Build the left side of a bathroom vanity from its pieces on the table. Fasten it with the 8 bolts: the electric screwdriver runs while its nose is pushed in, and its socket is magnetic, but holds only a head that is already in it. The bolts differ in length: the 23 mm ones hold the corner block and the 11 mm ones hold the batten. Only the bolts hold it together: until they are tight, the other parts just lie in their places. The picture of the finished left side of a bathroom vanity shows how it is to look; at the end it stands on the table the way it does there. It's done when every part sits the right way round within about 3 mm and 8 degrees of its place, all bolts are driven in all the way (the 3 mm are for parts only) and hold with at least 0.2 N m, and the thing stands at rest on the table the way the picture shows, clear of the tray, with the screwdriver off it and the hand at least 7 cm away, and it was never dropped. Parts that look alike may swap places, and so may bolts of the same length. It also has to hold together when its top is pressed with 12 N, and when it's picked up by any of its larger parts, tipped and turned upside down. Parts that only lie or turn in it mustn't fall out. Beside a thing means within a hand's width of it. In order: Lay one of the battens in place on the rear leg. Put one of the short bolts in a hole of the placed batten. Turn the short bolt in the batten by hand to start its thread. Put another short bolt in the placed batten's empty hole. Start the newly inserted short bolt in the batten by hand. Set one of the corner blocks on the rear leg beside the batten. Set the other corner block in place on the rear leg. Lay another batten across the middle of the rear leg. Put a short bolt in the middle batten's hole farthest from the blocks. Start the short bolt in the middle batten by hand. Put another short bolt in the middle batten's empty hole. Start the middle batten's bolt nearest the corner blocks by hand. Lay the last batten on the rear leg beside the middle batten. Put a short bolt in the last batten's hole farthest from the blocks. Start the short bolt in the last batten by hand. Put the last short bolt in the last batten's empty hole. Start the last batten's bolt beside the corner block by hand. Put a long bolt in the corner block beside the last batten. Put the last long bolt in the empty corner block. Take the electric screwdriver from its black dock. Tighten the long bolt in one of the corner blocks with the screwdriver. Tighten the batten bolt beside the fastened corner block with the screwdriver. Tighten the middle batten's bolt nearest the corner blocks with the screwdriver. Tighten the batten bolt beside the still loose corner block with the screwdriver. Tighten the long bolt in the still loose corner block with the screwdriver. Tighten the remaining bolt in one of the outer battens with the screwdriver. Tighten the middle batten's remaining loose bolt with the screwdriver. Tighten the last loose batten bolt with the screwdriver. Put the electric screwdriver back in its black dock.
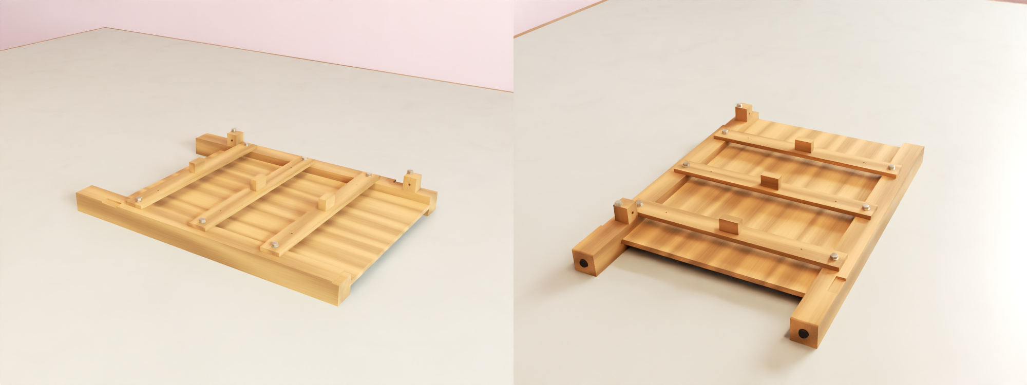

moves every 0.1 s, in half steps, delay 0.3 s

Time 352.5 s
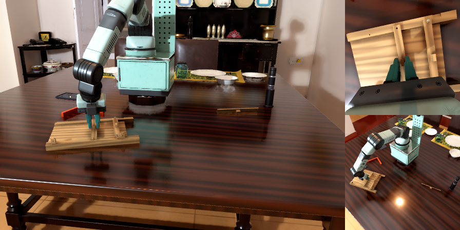C519 R426595500491593535597500523017e459482529

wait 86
R499492502
R494470508497502498500
R484452523491504496500
R463448548483506493500
R447454568478508493500
R441468578478510493500
R442480579480508494495
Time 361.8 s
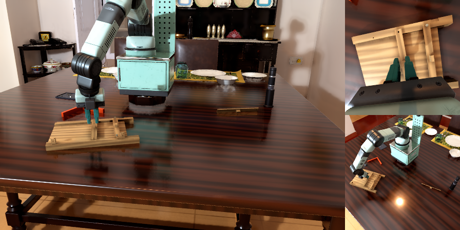C519 R424589504494595531598499521017e456470534

R443482585480508494500
R448484585482506495500
R448486588483506496505
R448488593485506497500
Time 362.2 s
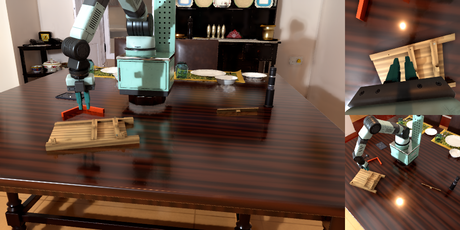C519 R411582521501599515599497515017e440454546

R449488594485506497500
R452488593485504497500
R452492593484504499500
R453496596484506499500
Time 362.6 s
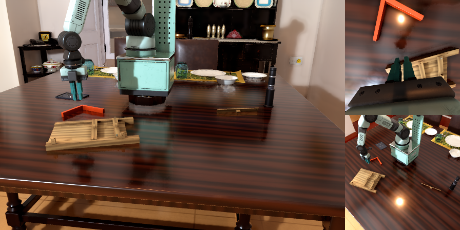C519 R398579543504600501599496511012e422446562

R454502601482506498500
R456502603482506498500
R457500604484506499500
R458500602484506499500
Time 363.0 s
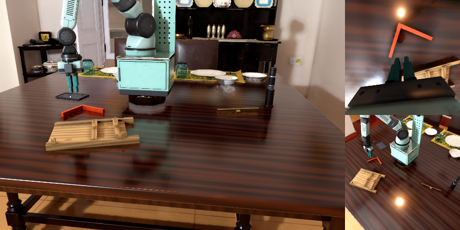C519 R389578560505599490600496508012e404442586

R463504598483504501500
R467510600481506499500e482524646
R471514601480506501500
R472516604480506501500
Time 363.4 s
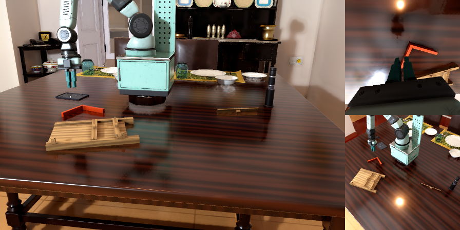C519 R380578582505597477600496505012e394444618

R473516605477506502500
R474518603474508502500
R479526599472508503500
R484534588471508504500
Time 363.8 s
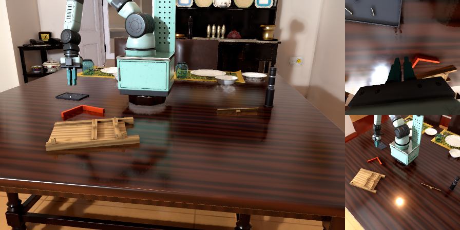C519 R374581604504593463600497502012e394452649

R488544579469508506500e540592616
R491548557473506504500
R494548530484504502500
R499538512494502501500
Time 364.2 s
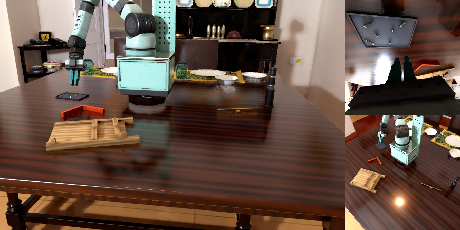C519 R369587624499583444600499497012e403469678

R501520503
hold
hold
hold
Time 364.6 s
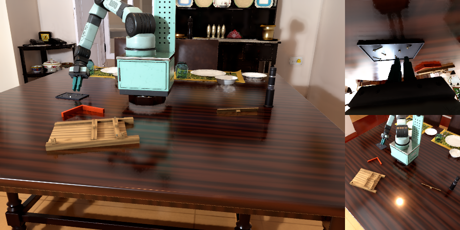C519 R369596630497577436600500495012e404479685

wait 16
R500502500
R497506501
R497508501
R497508501
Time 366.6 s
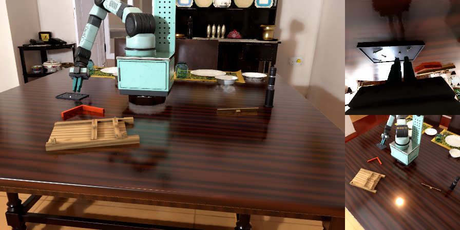C519 R369597630497577436600500495012e404479685

R497506501
R497508501
R499508502
R500508500
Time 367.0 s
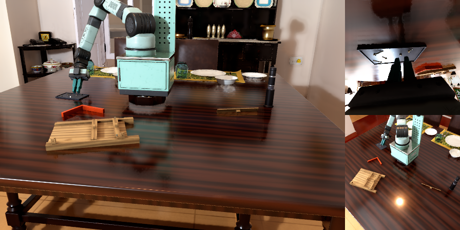C519 R368598630497577436600500495012e403481685

R500506500
R500506500
hold
R500502500
